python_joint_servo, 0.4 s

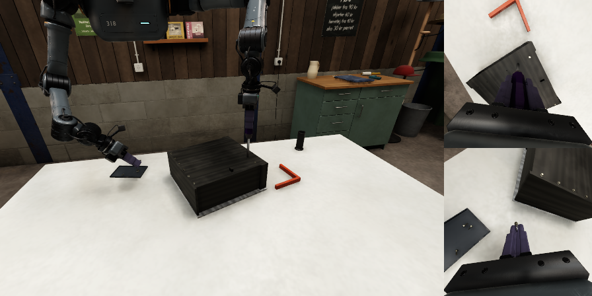R joints 6 19 -25 76 -65 -24 132, 360 -59 110, -1 66 -75, 76 49 42, 2. L joints 92 52 -124 87 -58 3 7, 488 391 278, 0 -1 -100, 88 -47 0, 27. Torso joints 640. Base. Camera 1208 74 581, -85 24 -46, 28 96 -2
right.servo_j([0.109, 0.324, -0.429, 1.322, -1.131, -0.422, 2.299])
right.gripper.move(0.002)
left.servo_j([1.612, 0.905, -2.173, 1.521, -1.004, 0.059, 0.128])
left.gripper.move(0.027)
torso.move(0.640)
base.move(0.000, 0.000, 0.000)

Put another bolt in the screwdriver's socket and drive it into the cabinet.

right.servo_j([0.229, 0.256, -0.368, 1.109, -1.277, -0.333, 2.494])
right.gripper.move(0.000)
left.servo_j([1.606, 0.907, -2.175, 1.525, -0.993, 0.045, 0.130])
left.gripper.move(0.000)
